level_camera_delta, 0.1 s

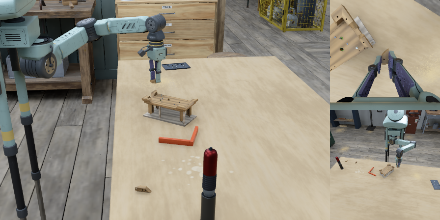R -39 635 1776, 1 100 0, -47 0 88, 17. Base. Camera 760, 0 41 91, 100 0 0

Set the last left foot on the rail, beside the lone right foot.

R506499478500538500483 B500500500
